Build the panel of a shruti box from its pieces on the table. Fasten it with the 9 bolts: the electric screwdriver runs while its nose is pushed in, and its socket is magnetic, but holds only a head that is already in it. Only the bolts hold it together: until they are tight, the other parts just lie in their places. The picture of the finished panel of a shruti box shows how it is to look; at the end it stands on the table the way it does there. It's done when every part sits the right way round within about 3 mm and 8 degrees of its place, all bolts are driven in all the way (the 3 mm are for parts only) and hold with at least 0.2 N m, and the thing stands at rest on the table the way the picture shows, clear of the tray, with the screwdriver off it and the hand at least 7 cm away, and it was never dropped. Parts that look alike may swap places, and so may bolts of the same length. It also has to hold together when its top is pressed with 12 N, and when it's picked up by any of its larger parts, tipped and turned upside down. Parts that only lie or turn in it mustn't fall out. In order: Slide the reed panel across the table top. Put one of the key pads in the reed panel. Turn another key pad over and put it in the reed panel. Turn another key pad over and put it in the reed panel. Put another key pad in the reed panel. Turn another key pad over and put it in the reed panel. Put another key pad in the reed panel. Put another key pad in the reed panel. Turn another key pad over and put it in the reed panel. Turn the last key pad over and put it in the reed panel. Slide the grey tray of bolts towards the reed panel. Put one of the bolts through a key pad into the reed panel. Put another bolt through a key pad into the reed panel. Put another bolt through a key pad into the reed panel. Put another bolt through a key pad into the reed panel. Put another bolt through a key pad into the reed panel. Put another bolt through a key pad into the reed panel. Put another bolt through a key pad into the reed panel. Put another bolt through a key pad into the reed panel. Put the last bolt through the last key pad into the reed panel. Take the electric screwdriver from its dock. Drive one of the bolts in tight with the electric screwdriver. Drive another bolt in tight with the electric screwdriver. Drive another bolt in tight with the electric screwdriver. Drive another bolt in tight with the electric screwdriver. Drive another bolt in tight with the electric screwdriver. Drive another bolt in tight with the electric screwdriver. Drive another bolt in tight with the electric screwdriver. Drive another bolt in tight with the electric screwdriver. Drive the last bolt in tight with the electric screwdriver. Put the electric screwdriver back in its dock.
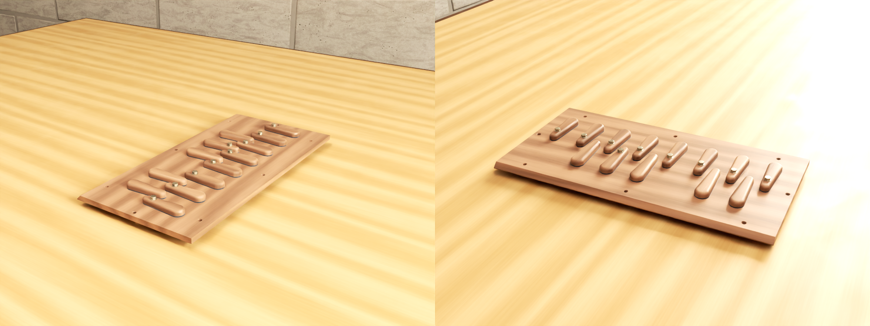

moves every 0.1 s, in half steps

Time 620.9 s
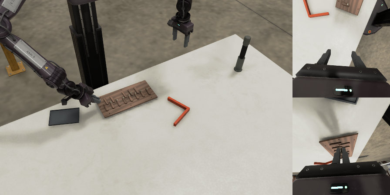C547 R442771495553578534459489590006e357660490 L544725553500600500435500576068e556627620

R523524502491494471500
R512530501
R504524503498500496500
hold
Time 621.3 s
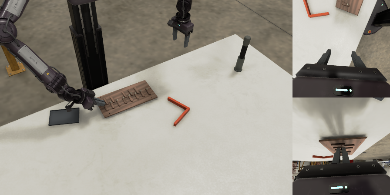C547 R447776496566568533454502589006e360666492 L544726553500600500435500576068e556627620

R496502502
hold
hold
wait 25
R498500501
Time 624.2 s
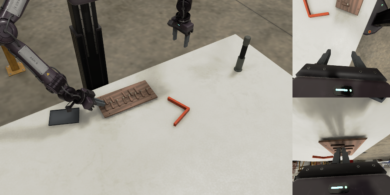C547 R447777496565568532454502589006e359666492 L544726553500600500435500576068e556627620

R501504502503500501500
R501506502504500503500
R499504503
R498502501
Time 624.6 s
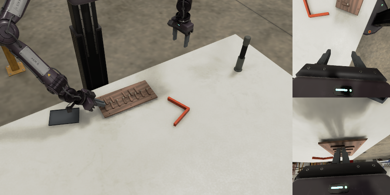C547 R447778496565569533454500589006e361667492 L544726553500600500435500576068e556627620

R499502503
hold
R498500501
R498502501
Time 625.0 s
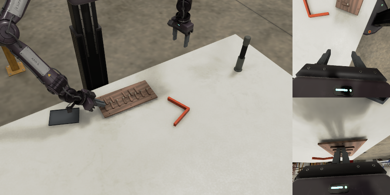C547 R447778496565569533454500589006e361667492 L544725553500600500435500576068e556627620

hold
R500500500
R498500501
R498500501
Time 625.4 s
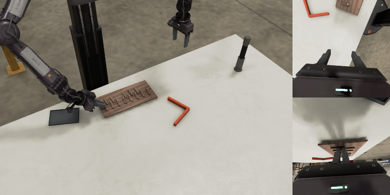C547 R447779496565569533454500589006e361667492 L544726553500600500435500576068e556627620

R498500501
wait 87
R498500501500500500514
R498500501500500500506
R499498503
hold
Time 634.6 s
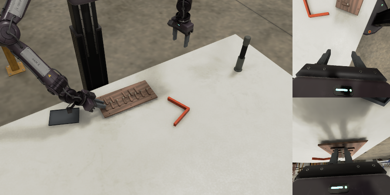C547 R447779496565569533454500589020e361668492 L544726553500600500435500576068e556627620

hold
hold
R498496501
R498488501
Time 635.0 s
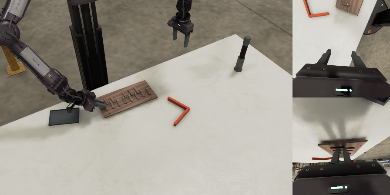C547 R447779496565569533454500589012e361667492 L544726553500600500435500576068e556627620

R498476501
R498458501
R499446503
R499456503
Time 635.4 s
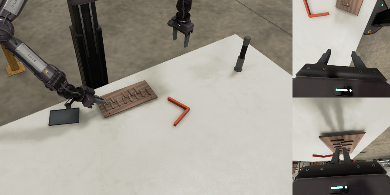C547 R447771496565569533454501589012e357662491 L544726553500600500435500576068e556627620

R499472503
R498486501
hold
hold
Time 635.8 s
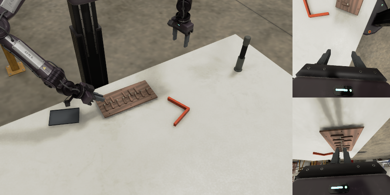C547 R447767496564569533454500589012e355660491 L544726553500600500435500576068e556627620

hold
hold
hold
B500502500
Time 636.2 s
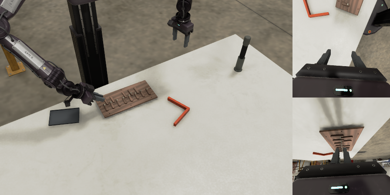C547 R447767496565569533454500589012e355660491 L544725553500600500435500576068e556627620

B500511500
B500524500
B500533500
B500532500
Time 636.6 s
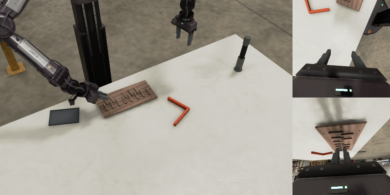C547 R454767500565568534454500589012e363660495 L551725557500600500436500576068e564627625

B500522500
hold
hold
hold
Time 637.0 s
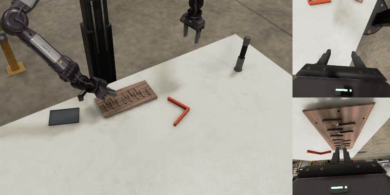C547 R460767504564569533454500589012e368660498 L557726561499600499435500576068e569626627

hold
hold
hold
hold
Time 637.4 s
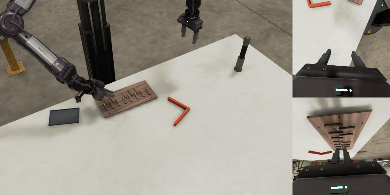C547 R459767503565569533454500589012e367660498 L556725560500600500436500576068e568627627

hold
hold
hold
hold
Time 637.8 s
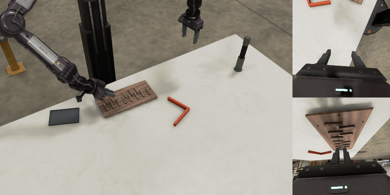C547 R459767503565569533454500589012e367660498 L557726561500600500435500576068e568627628

hold
hold
hold
hold
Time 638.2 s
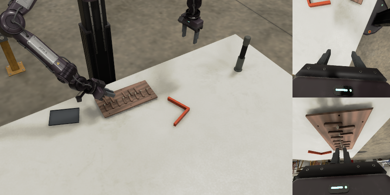C547 R459767503565569533454500589012e367660498 L556726561500600500435500576068e568627627

hold
hold
hold
L499498503500500500496
L509498505499492498500
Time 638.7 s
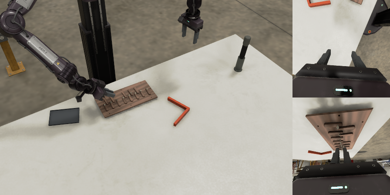C547 R459767503565569533454500589012e367660498 L556725561500600500435500576068e568627628

L520496506498482496500
L541494511497464493506
L563490516493442490500
L578488520490430489500
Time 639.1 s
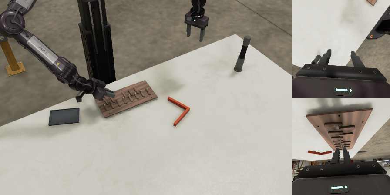C547 R459767503565569533454500589012e367660498 L566724562505600497417506555064e567628633

L586488521489424487500
L590486521487420486500
L592486520483420488500
L591484518481422489500
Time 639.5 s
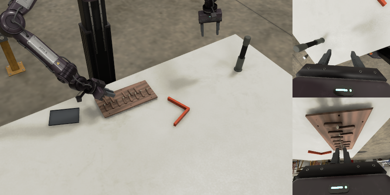C547 R459767503565569533454500589012e367660498 L586722567516598494401516497064e565629641

L589484519479422488500
L589484519475424490500
L589486519473424491500
L589486519471424492500
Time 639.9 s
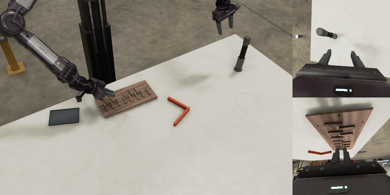C547 R459767503565569533454500589012e367660498 L607719571529595490423516439064e564630645

L589488519470426492500
L579498515471436494500
L564512509476448496500
L550526502485468496500e511496472
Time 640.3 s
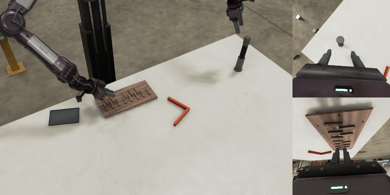C547 R459767503565569533454500589012e367660498 L625719574538592487463502407064e564631645

L537538498
L524538495
L512532497
R498498501 L504516498
